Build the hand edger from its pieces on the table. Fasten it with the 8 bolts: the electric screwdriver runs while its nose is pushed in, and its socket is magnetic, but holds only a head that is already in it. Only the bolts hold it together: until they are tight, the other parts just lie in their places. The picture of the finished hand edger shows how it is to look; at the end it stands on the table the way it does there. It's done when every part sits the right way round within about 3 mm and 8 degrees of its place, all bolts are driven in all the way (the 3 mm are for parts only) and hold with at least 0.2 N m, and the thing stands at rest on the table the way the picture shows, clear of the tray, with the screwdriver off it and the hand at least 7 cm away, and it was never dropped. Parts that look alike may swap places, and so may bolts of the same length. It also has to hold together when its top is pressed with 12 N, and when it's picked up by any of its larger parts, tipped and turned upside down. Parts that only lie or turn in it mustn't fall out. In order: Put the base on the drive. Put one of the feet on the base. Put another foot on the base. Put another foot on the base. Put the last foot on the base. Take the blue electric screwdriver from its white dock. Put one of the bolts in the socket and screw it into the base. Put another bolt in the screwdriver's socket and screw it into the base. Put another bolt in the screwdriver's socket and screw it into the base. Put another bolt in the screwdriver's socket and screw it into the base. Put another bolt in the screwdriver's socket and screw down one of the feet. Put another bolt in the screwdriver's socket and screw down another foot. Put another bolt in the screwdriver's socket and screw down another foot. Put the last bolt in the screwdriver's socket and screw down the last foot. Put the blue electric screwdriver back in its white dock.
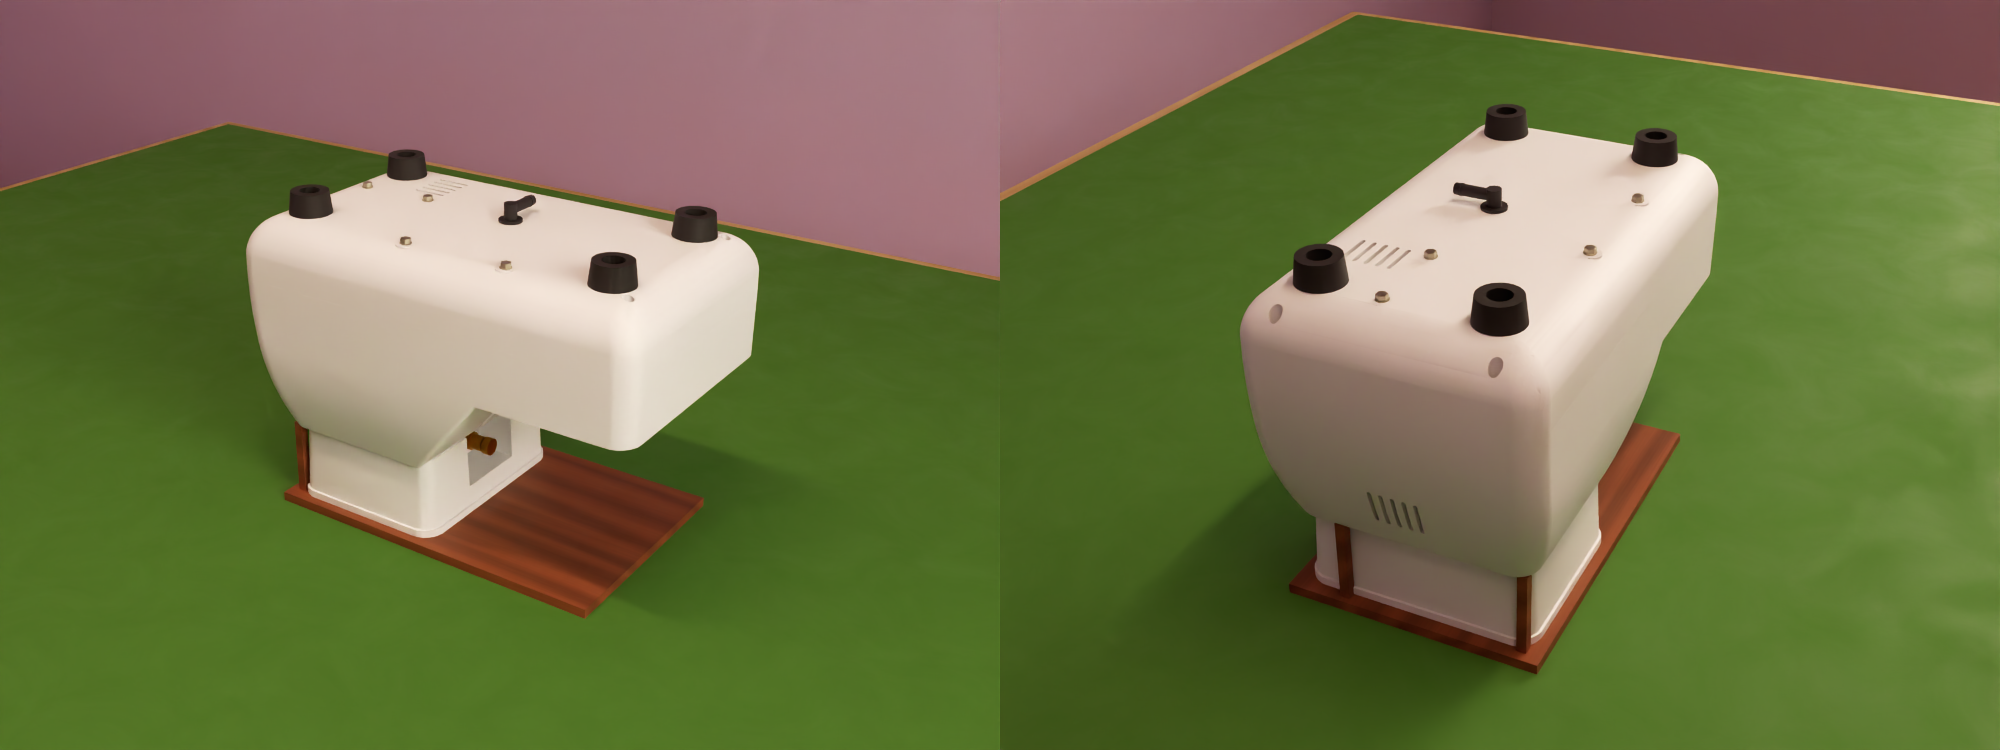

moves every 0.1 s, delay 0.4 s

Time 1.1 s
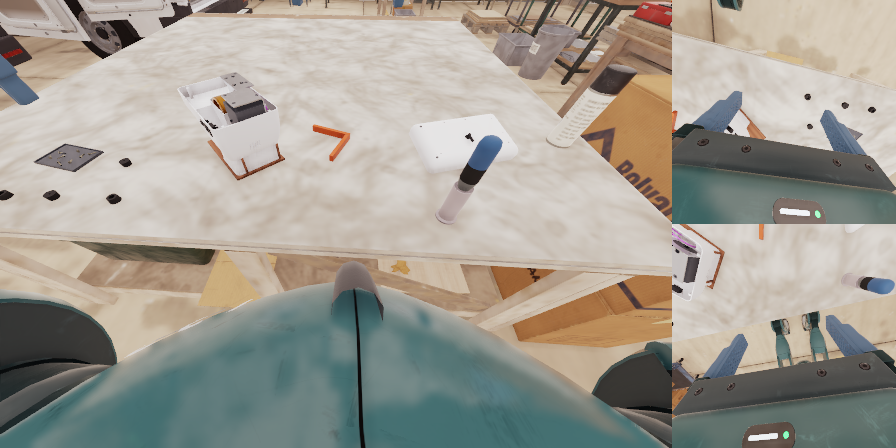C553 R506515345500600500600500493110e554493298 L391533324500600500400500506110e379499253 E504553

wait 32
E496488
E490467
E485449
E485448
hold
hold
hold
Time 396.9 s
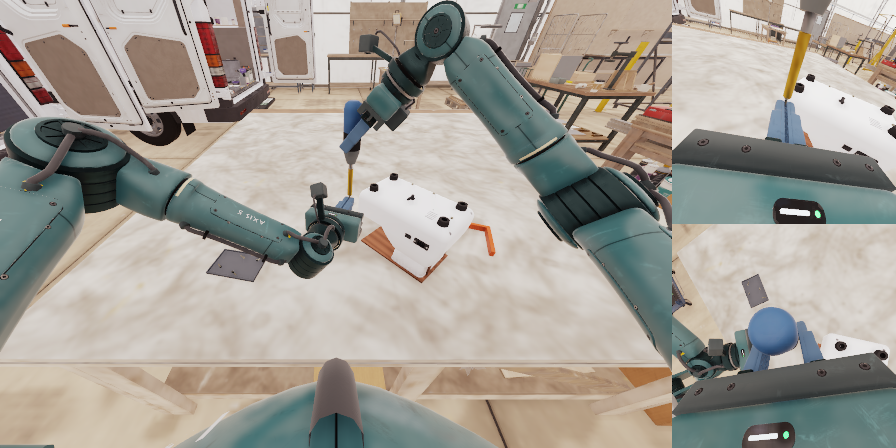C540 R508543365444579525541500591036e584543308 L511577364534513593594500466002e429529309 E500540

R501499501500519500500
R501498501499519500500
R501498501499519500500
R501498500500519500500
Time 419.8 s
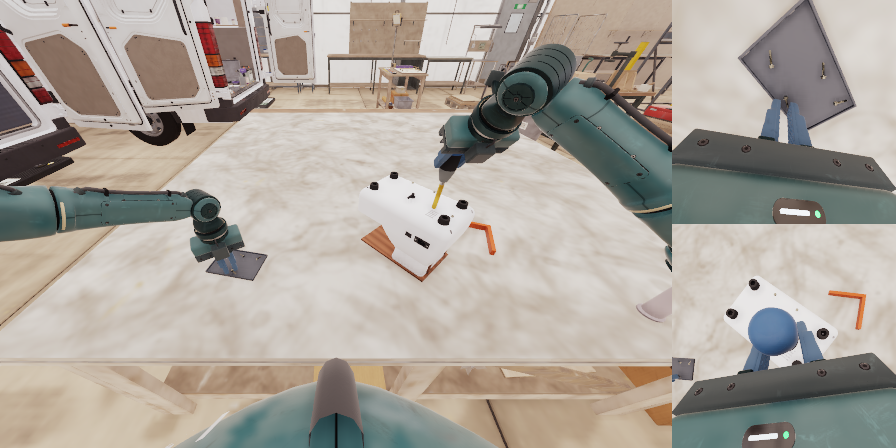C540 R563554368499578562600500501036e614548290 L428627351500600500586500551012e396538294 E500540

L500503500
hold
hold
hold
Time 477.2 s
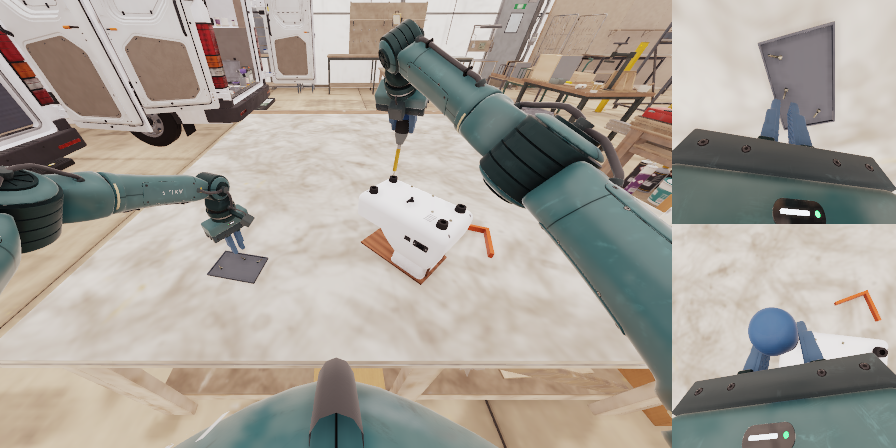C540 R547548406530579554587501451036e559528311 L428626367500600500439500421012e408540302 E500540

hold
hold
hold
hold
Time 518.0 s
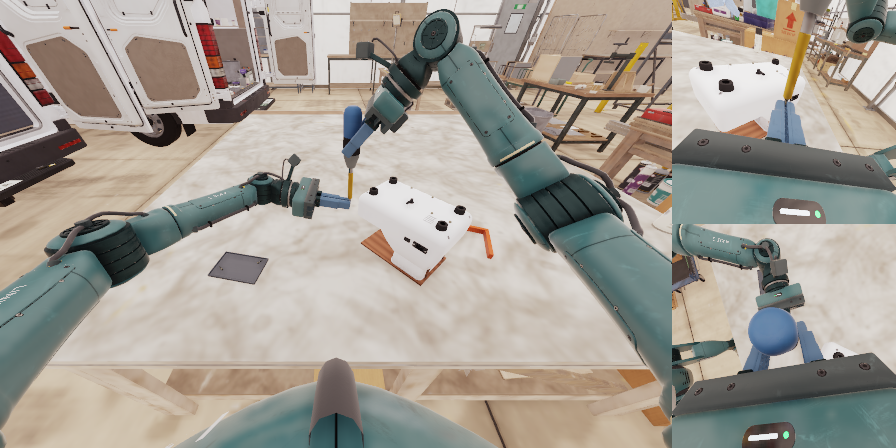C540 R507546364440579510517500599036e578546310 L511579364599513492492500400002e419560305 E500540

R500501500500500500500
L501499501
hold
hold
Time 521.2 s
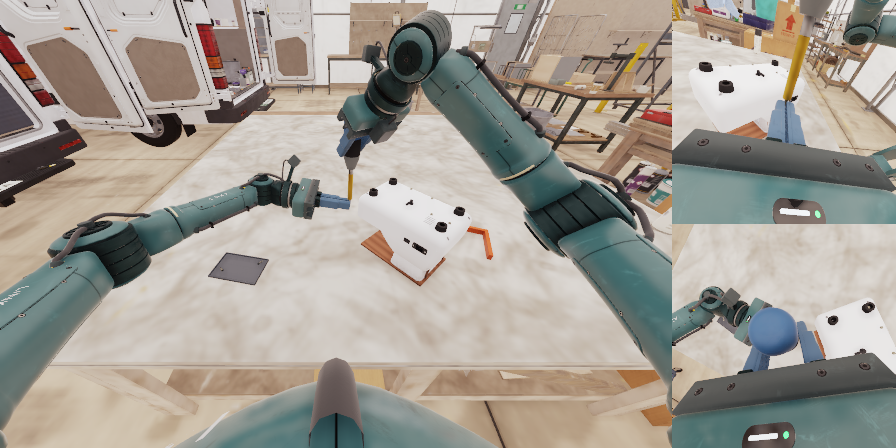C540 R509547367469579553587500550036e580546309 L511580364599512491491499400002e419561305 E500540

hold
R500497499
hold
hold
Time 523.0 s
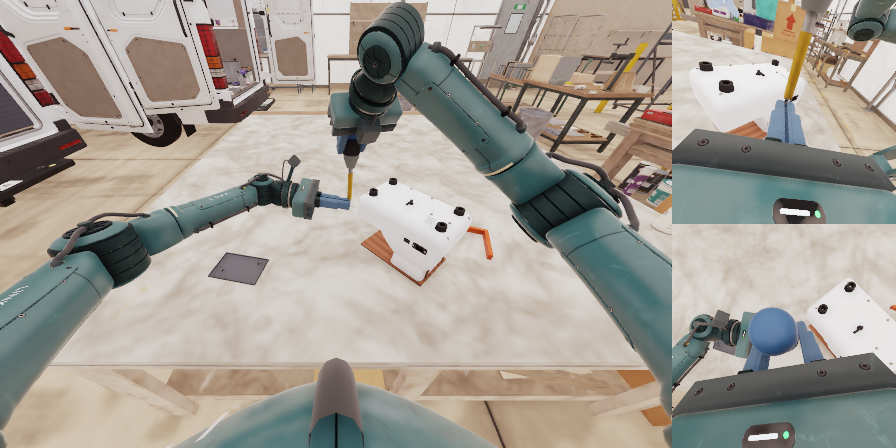C540 R509546367484579559597500525036e576544310 L511580364599513492492499400002e419561305 E500540

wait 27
L500501500
L500502500
L500503500
L500503500
L500503500
L500502500
hold
hold
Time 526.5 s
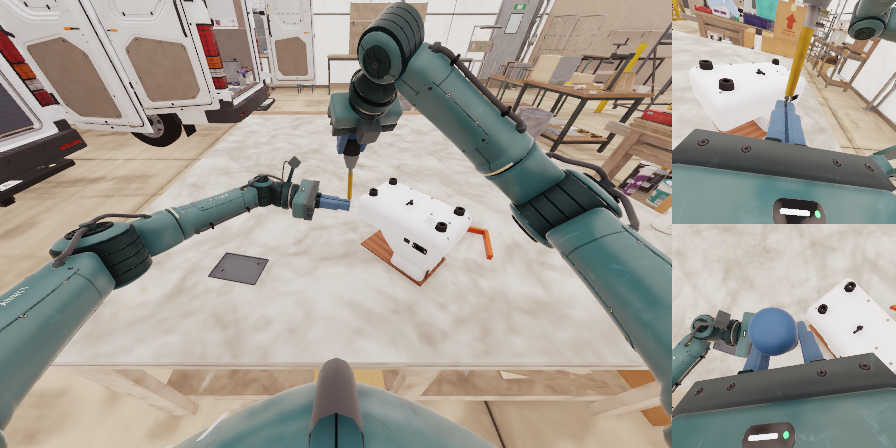C540 R509546367484579559597500525036e576544310 L511581364599513492492499400002e420561304 E500540

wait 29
L500499499
L500498499
L500496499
L500496500
L500496500
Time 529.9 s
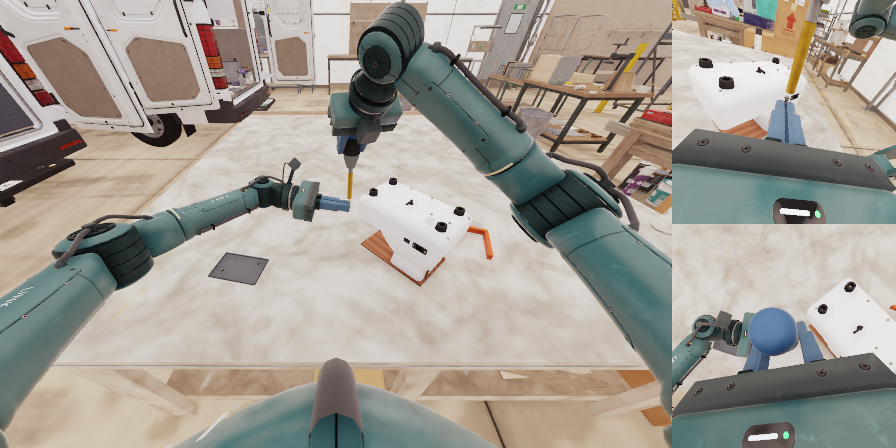C540 R509546367484579559597500525036e576544310 L511582364599513491492499400002e420562304 E500540

L500497500
L500498500
L500498501
L499498501
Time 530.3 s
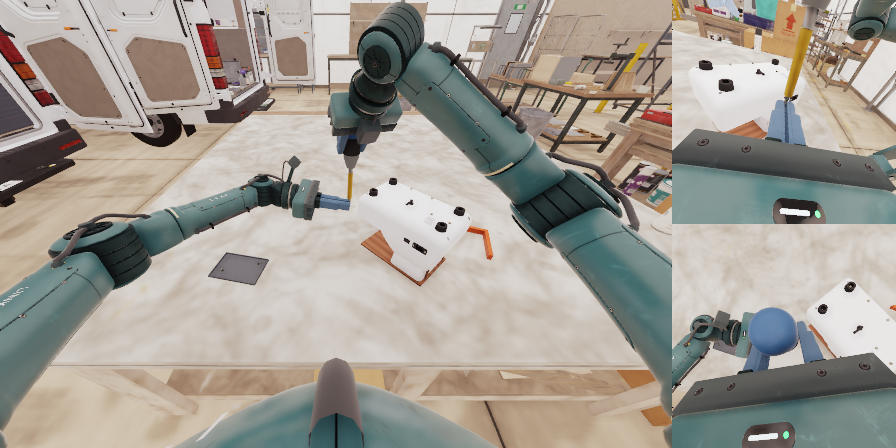C540 R509546367484579559597500525036e576544310 L511580364599513491492499400002e420561304 E500540

L498498499
R500500499500500500500 L499498498
L501498498
L502499499
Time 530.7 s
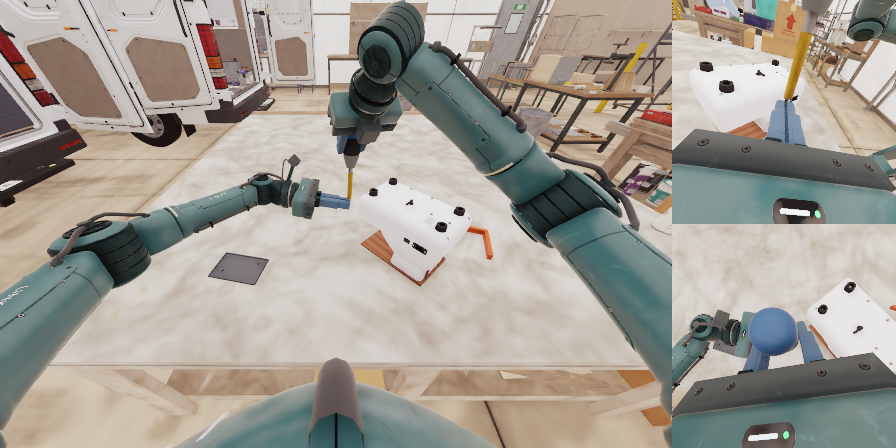C540 R509546367484579560597500525036e576544310 L510580364599513491491499400002e420560305 E500540

L501500500
L500500501
hold
R500499500 L500501500
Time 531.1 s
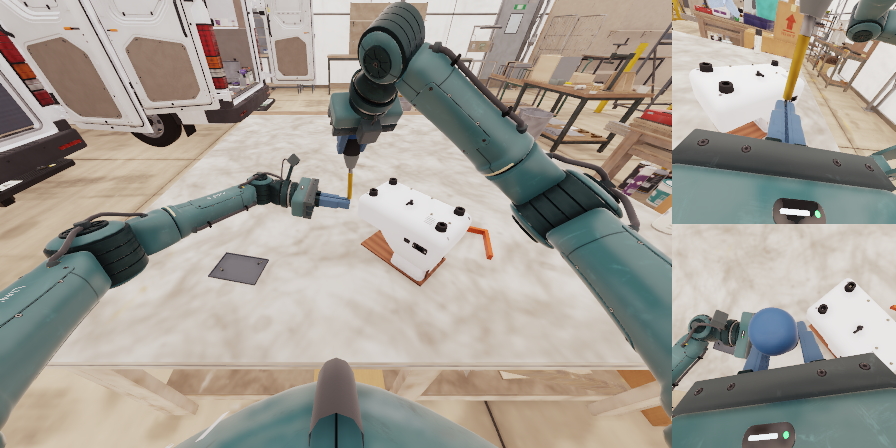C540 R509546367484579559597500525036e576544310 L510579364599513492492499400002e419560304 E500540

hold
hold
hold
L500500500
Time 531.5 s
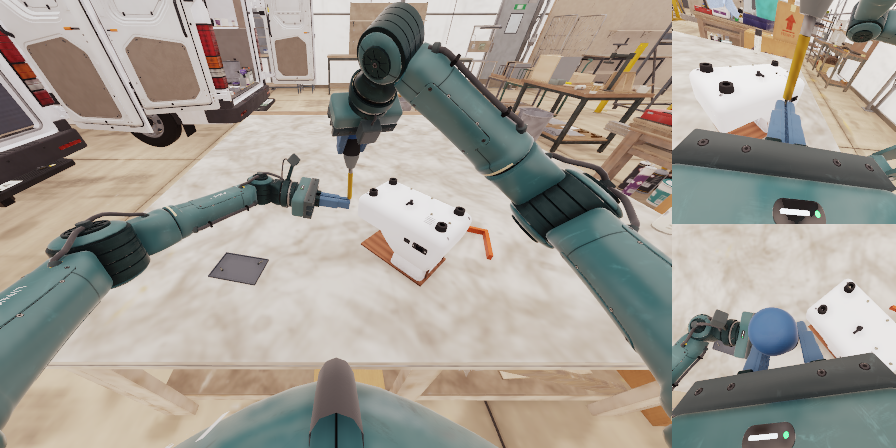C540 R509546367485579560597500525036e576544310 L510579364599513491491499400002e419561304 E500540

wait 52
L500501500
hold
hold
hold
hold
hold
hold
hold
hold
hold
hold
hold
L500501499500500501514
L500501499500500501510
hold
hold
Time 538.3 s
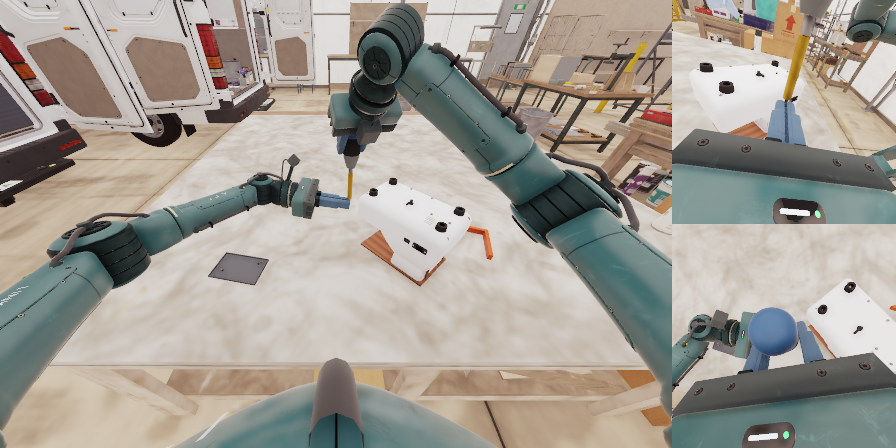C540 R509546367484579560597500525036e576544310 L510579364599512491492499400002e419561304 E500540

hold
hold
hold
hold
hold
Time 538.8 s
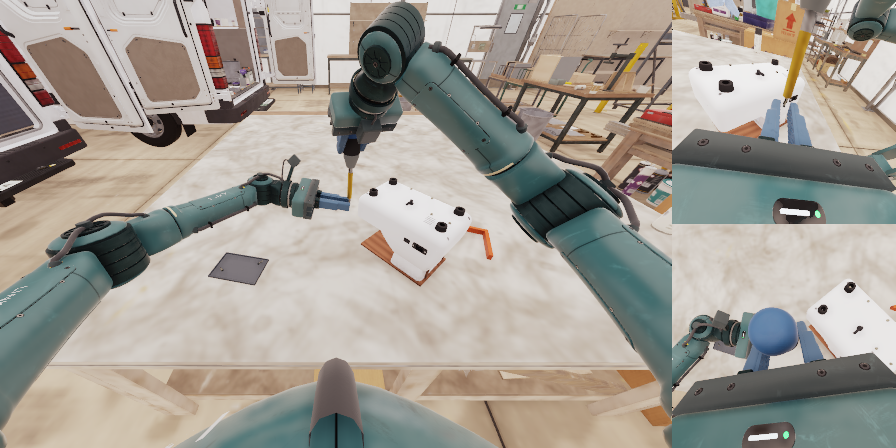C540 R509546367484579560597500525036e576544310 L510580364599513491492499400012e419561304 E500540

hold
hold
hold
hold
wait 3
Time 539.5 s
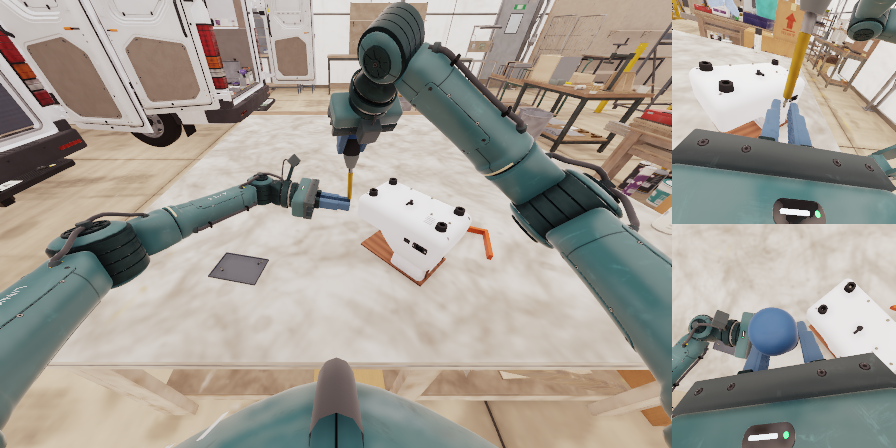C540 R509546367484579560597500525036e576544310 L510580364599513491492499400012e419561304 E500540

hold
hold
hold
hold
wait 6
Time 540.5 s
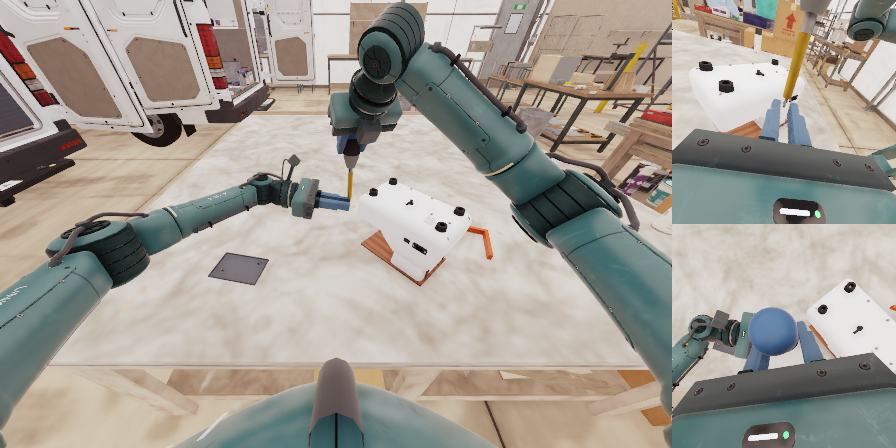C540 R509546367484579560597500525036e576544310 L510580364599513491492499400012e419561304 E500540

hold
hold
hold
hold
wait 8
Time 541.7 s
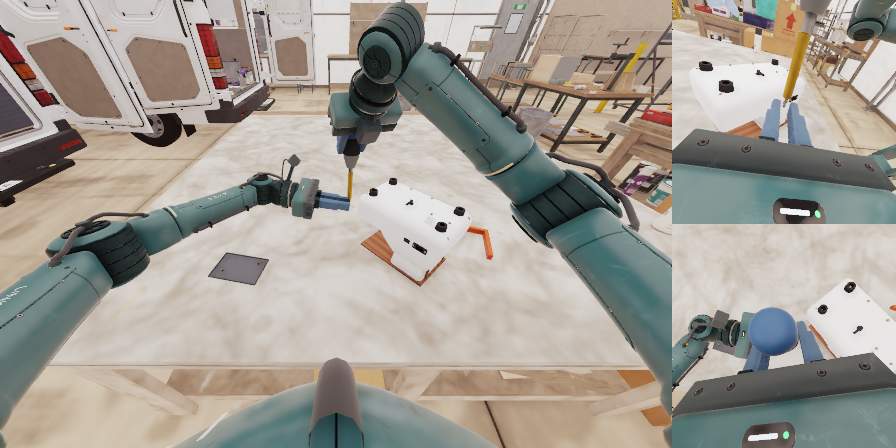C540 R509546367484579560597500525036e576544310 L510580364599513491492499400012e419561304 E500540

hold
hold
hold
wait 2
R500498499 L498500500
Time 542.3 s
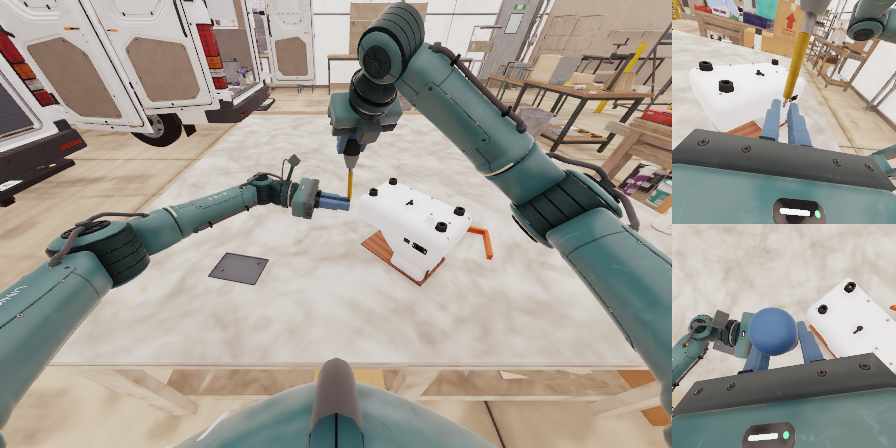C540 R509546367484579560597500525036e576544310 L510580364599513491492499400012e419561304 E500540

R501494499 L495499500501500500500
R502488502 L488499500502501502500
R507481508 L478499500503502505500
R514480517 L469501500504504509500
R522486528 L463503500505506513500
R528496534 L459505500506506515500
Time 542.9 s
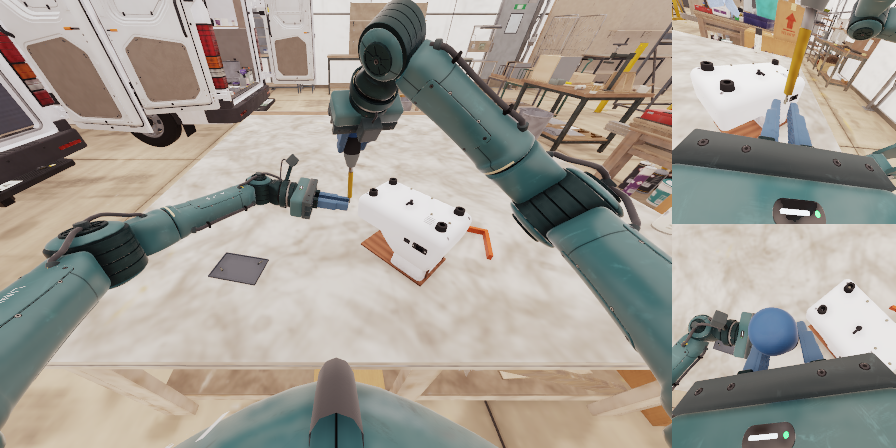C540 R510544367484579560597500525036e576543311 L508579364599514491491500400012e418560304 E500540

R530506535 L457507500507507516500
R527512531501501501500 L457509499508507516500
R522517525 L456511499508507516500
R515519516 L456512497507507516500
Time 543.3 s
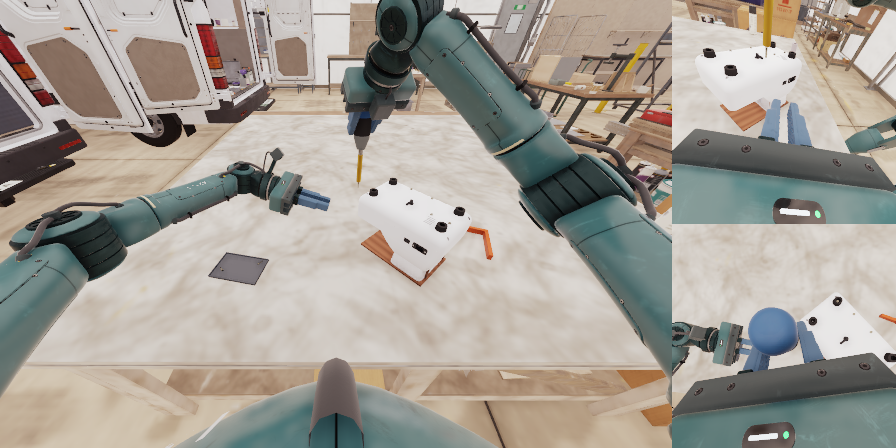C540 R518539378484579559597500525036e577539310 L493581364594532486484505401012e412553303 E500540

R508517509e507506498 L457513496507507516500e490483496
R504513504 L457513496508507517500
R501507501 L457513495507507517500
R500503500 L457514495507507516500
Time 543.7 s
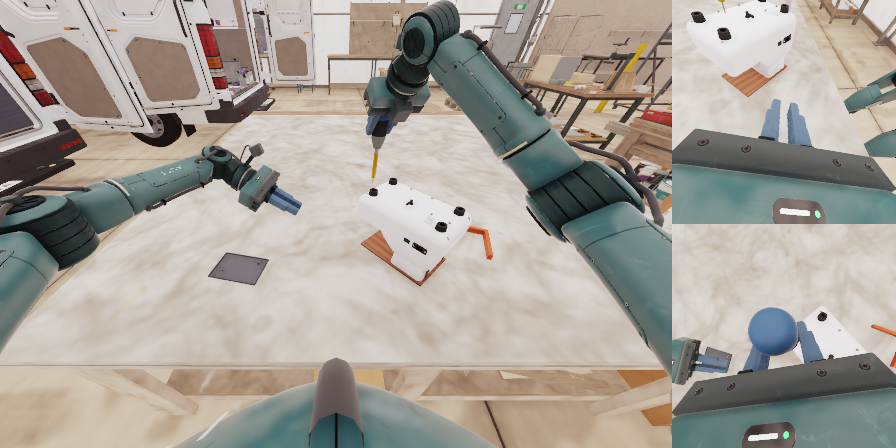C540 R527545389484579560597501524036e580542309 L474585363582554482472511405012e408547302 E500540

L457517496507507516500
L459519496507507516500
R500499499 L459520497508507516500
R500499499 L459521497508507516500
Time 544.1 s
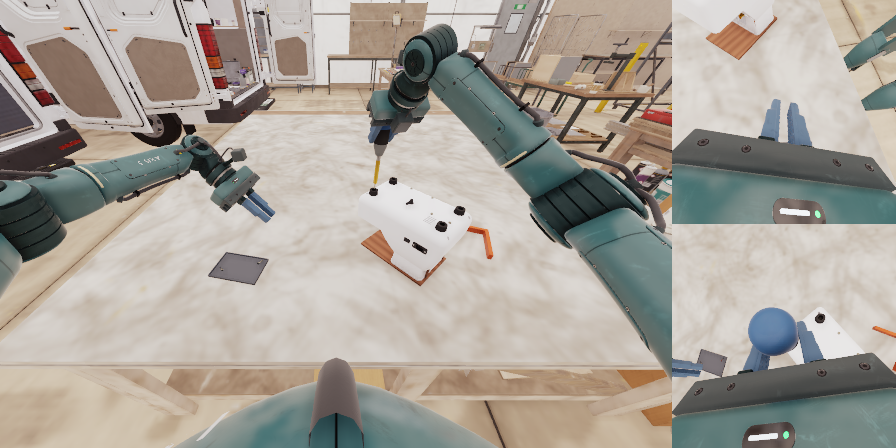C540 R528549390484578560597501524036e581543309 L456591361565574482460513409012e403541299 E500540

L459523497507507516500
L460525497507507516500e491496493
L462528498507507516500
L465529498508506516500
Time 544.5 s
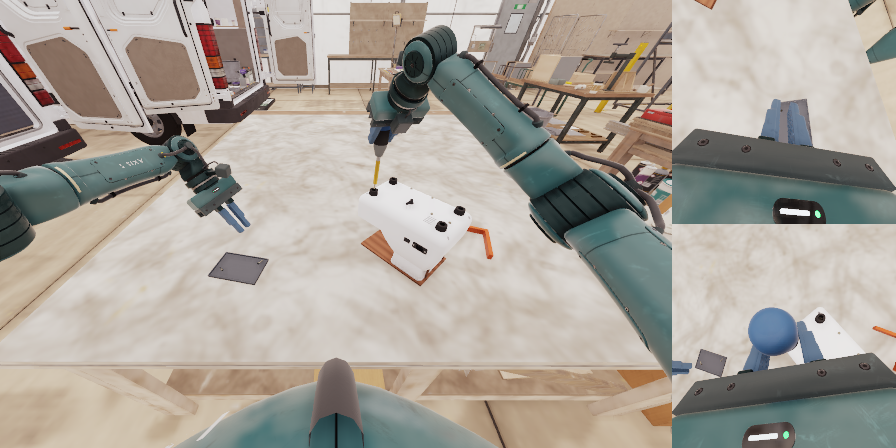C540 R528549390484578560597501524036e581544309 L438599360544589485448512416012e398539296 E500540

L470532498507506516500
L476533499507506515500
L484533500506505512500
L491529500504504509500
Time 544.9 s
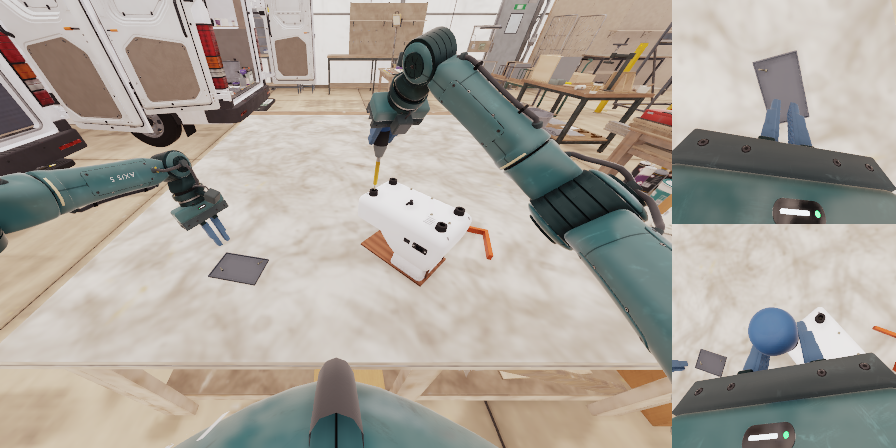C540 R528550390484578560597501524036e582544309 L422611359521598492437507422012e394539292 E500540

L496523500502502505500
L499516500501501502500
L499511500
L500506500
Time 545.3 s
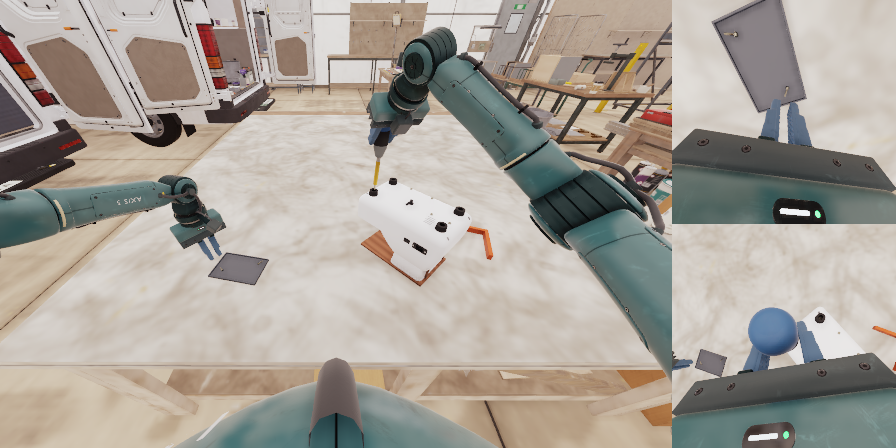C540 R528550390484579560597501524036e582544309 L414625358502600499431501428012e394542292 E500540

hold
hold
hold
hold
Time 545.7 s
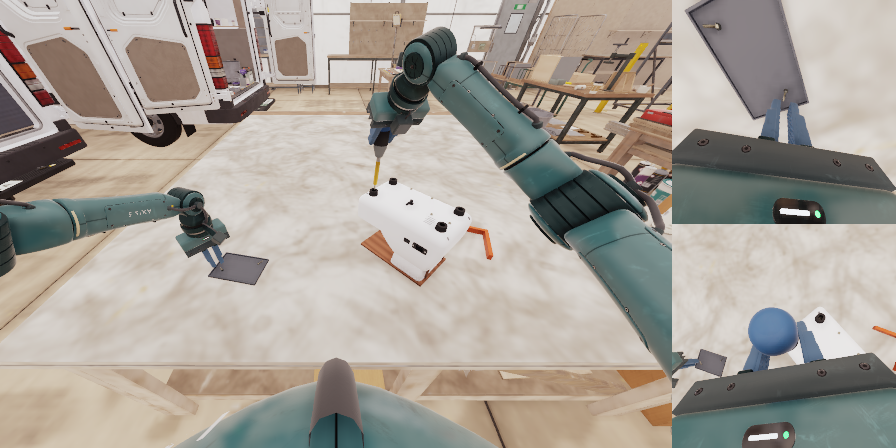C540 R528550390484578560597501524036e582544309 L414630359500600499430500428012e395545293 E500540

hold
hold
hold
hold
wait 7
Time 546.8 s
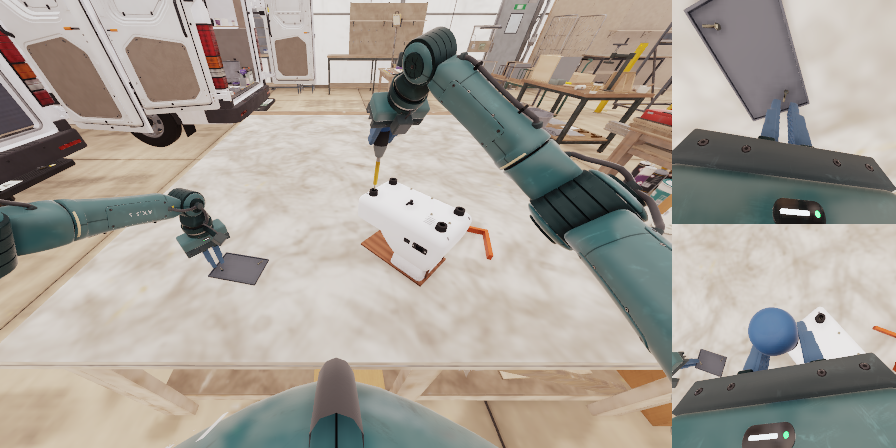C540 R528550390484578560597501524036e582544309 L414630359500600500430500428012e395545293 E500540

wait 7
R500499500
R499500502
R499502505
R499503504
R499504501
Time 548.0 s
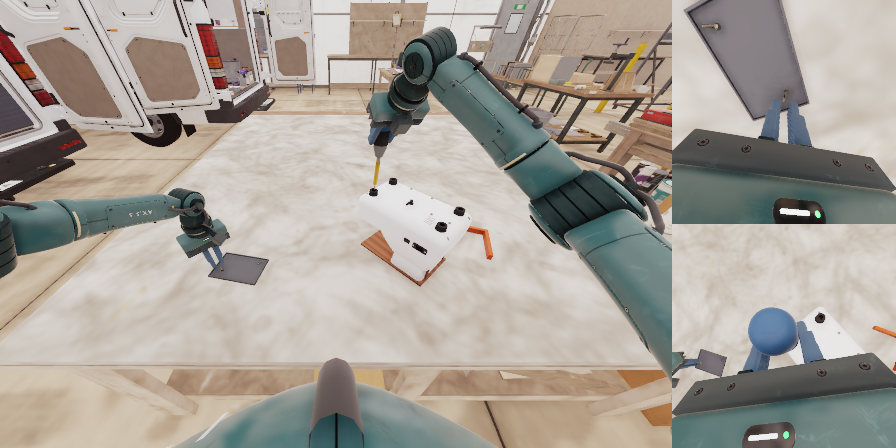C540 R528550390484579560597501524036e582544309 L414630359500600500430500428012e395545293 E500540

R500504499
R501503499
R501503500
R501503500
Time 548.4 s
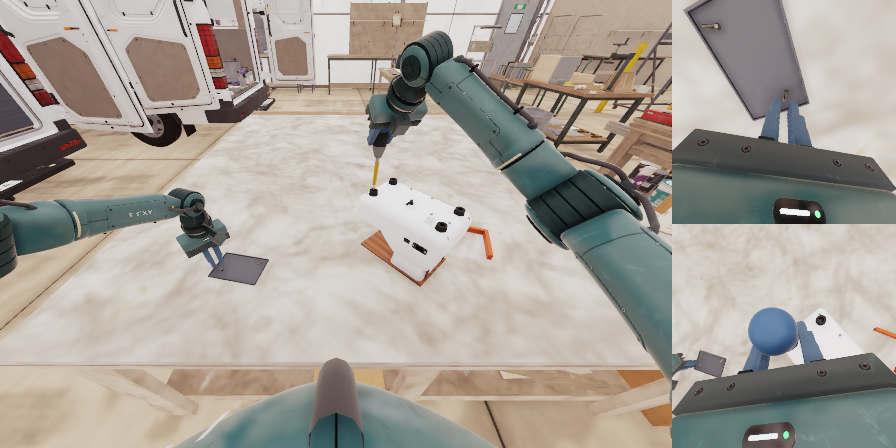C540 R528551392484578560597501524036e581544309 L414630359500600500430500428012e395545293 E500540

R501503500
hold
R500501499
R500502499
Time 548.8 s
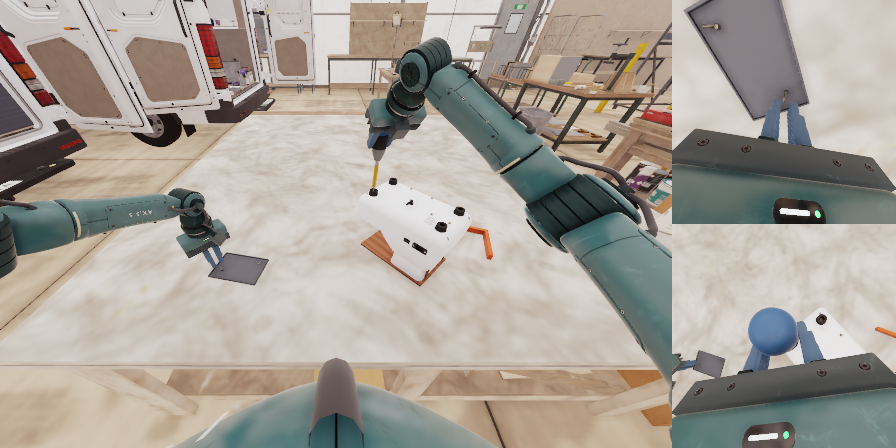C540 R528553392484579560597501524036e581545309 L414630359500600500430500428012e395545293 E500540

hold
hold
hold
hold
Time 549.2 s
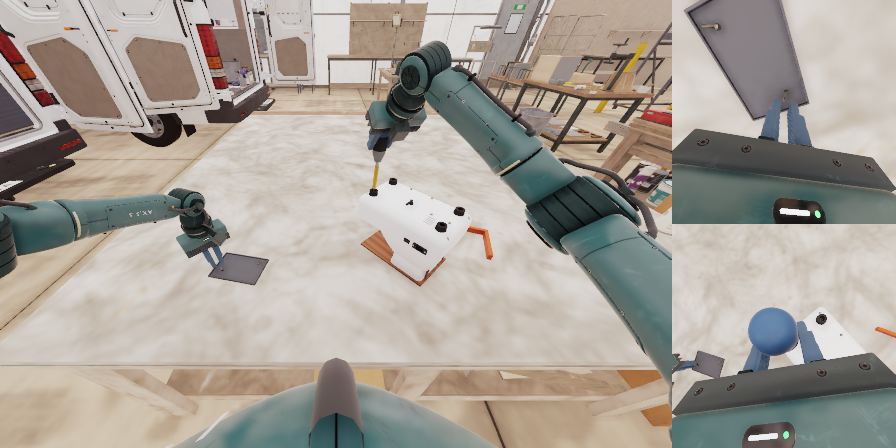C540 R528554392484578560597501524036e582546309 L414630359500600500430500428012e395545293 E500540

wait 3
R500500500
R500497500
hold
R499497500
R499499500
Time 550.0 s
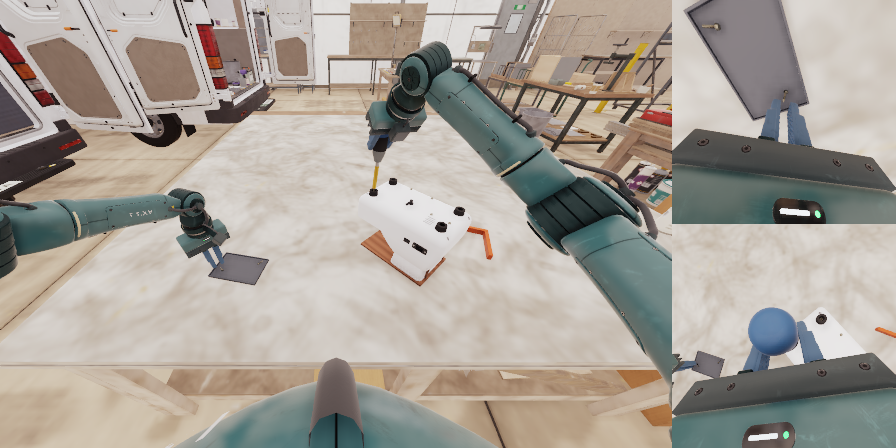C540 R528553392484578560597501524036e582546309 L414630359500600500430500428012e395545293 E500540

R500501500
hold
hold
hold
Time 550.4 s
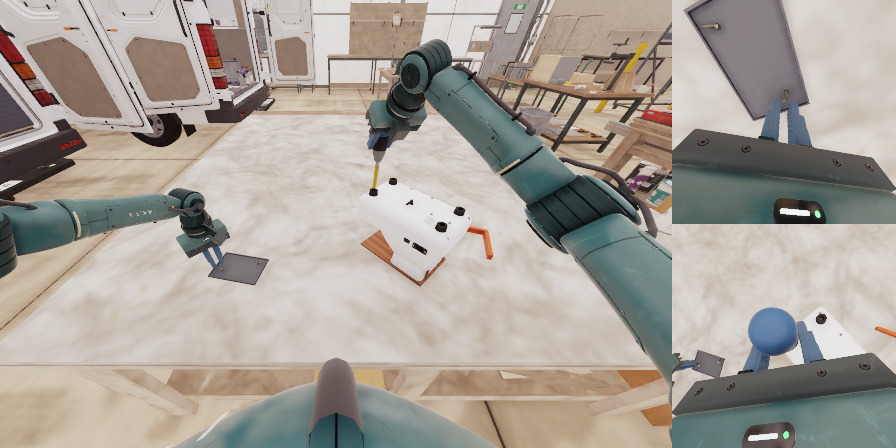C540 R528553392484579560597501524036e581546309 L414630359500600500430500428012e395545293 E500540

hold
hold
hold
hold
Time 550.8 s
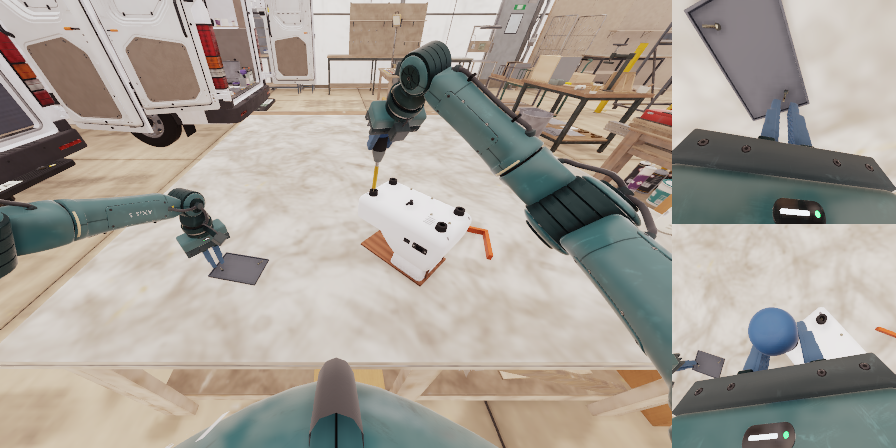C540 R528554392484578560597501524036e581546309 L414630359500600500430500428012e395545293 E500540

R500500500
R500497500
hold
hold
hold
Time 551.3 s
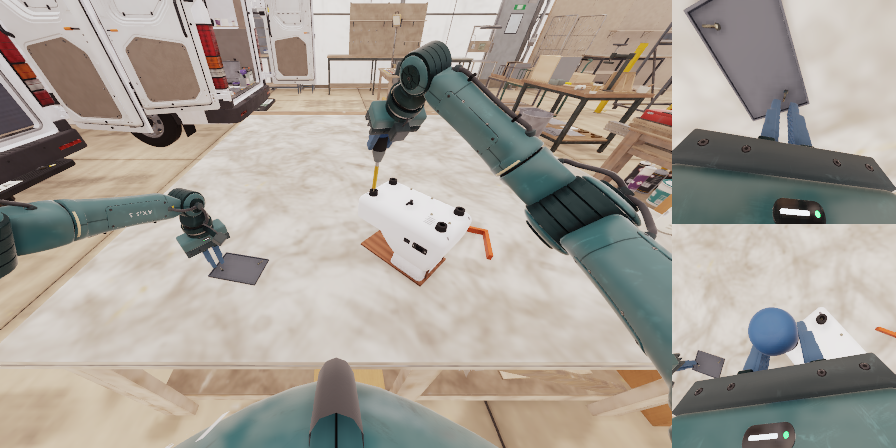C540 R528554392484578560597501524036e581546309 L414630359500600500430500428012e395545293 E500540

R500500500
R500502500
hold
hold
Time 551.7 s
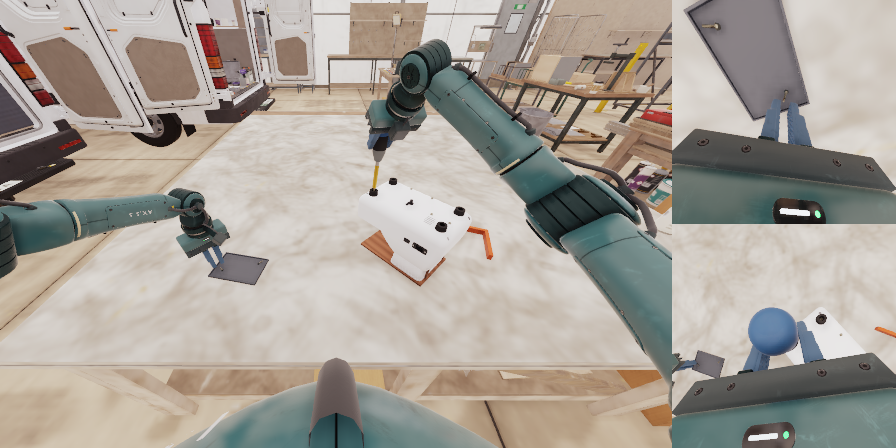C540 R528553392484579560597501524036e581545309 L414630359500600500430500428012e395545293 E500540

hold
hold
hold
hold
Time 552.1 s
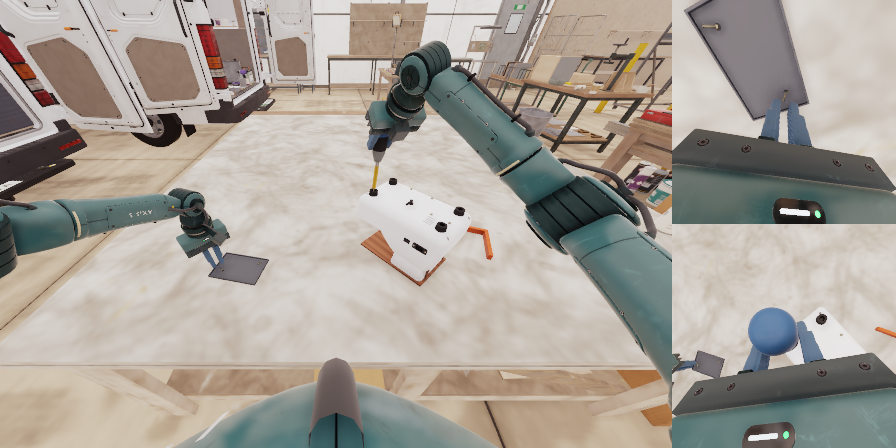C540 R528554392484578560597501524036e581546309 L414630359500600500430500428012e395545293 E500540

R500500500
R500498499
R499496499
hold
R500498500
R500501500
R500502500
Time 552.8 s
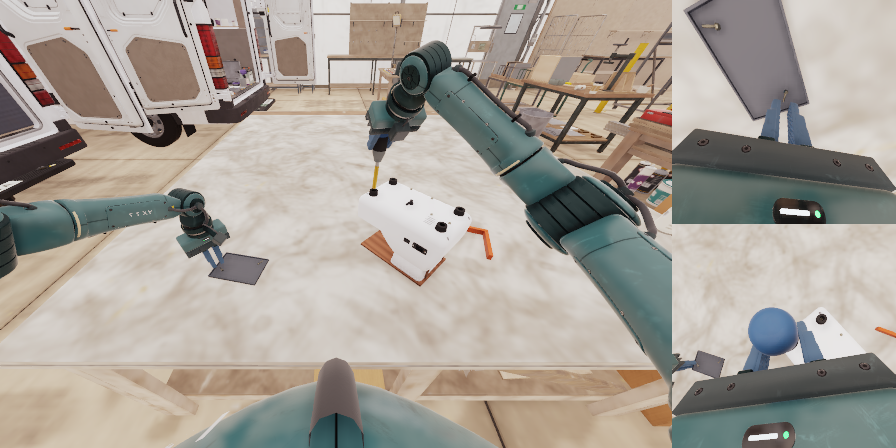C540 R528553392484579560597501524036e581546309 L414630359500600500430500428012e395545293 E500540

hold
hold
R500500500
hold
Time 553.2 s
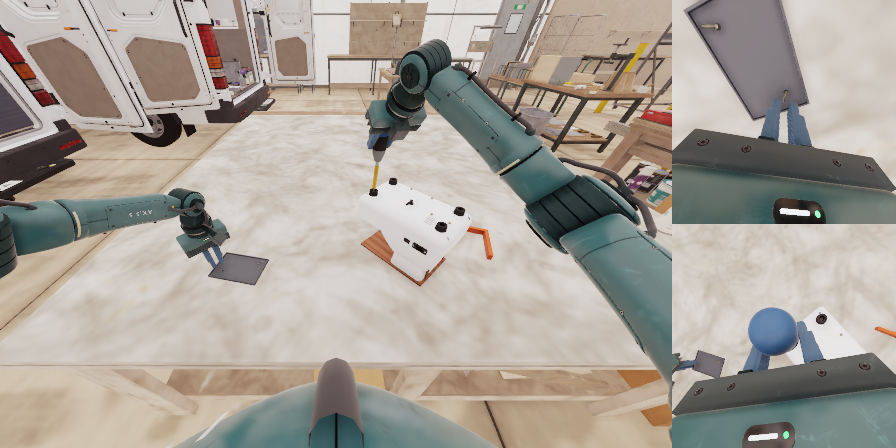C540 R528554392484579560597501524036e581546309 L414630359500600500430500428012e395545293 E500540

L500500499
hold
hold
R500501500
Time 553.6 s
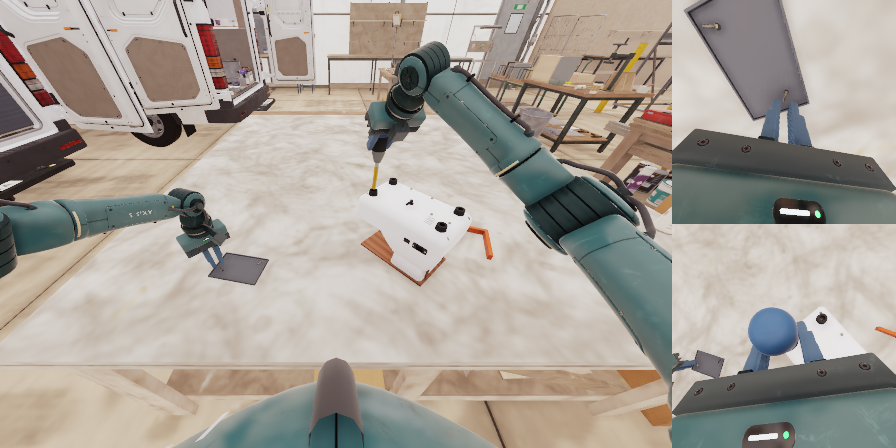C540 R528554392484579560597501524036e581546309 L414630359500600500430500428012e395545293 E500540

R500503500
R500504500
R500503500
R500502500
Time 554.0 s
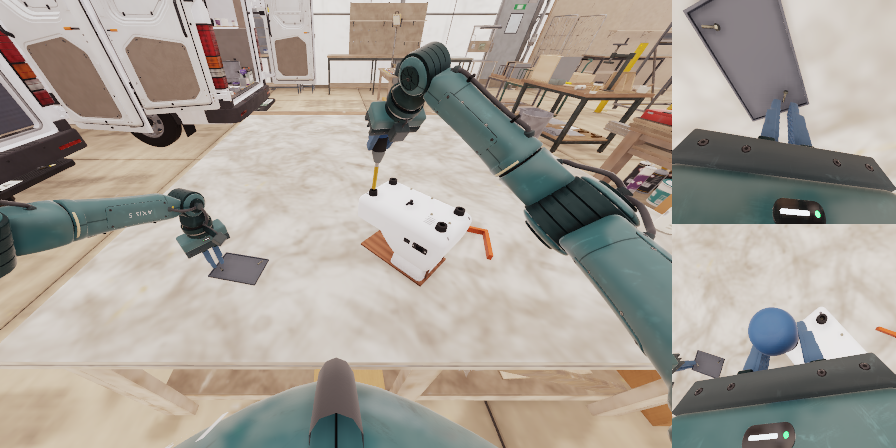C540 R528554392484578560597501524036e581546309 L414630358500600500430500428012e395545293 E500540

R500501501
R499501500
hold
R499501499
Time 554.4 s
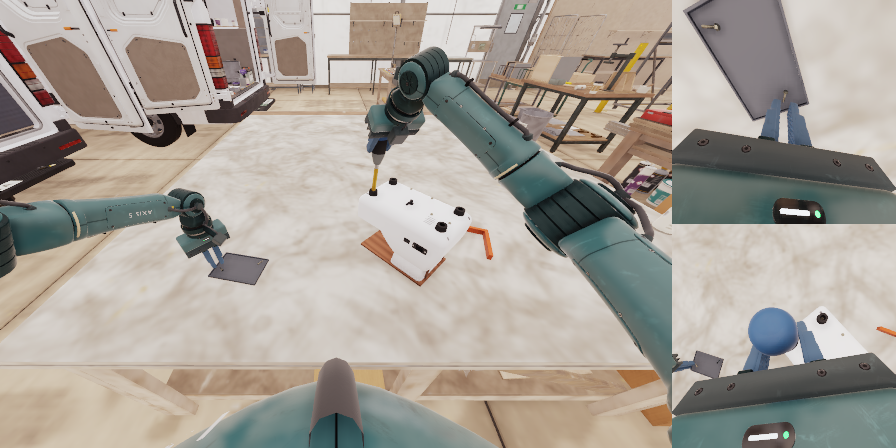C540 R528556392484578560597501524036e581547309 L414630358500600500430500428012e395545293 E500540

R500501498
R502501499
R503501500
R502501502
